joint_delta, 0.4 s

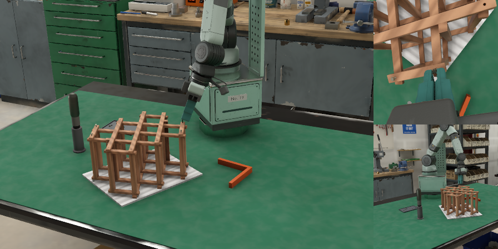R joints -74 27 -13 131 -48 21 134, 241 279 196, 38 -3 -93, -41 -90 -13, 6. Camera 739 1894 896, -27 -88 -40, -95 31 -3

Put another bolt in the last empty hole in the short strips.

R485505483500512492491494
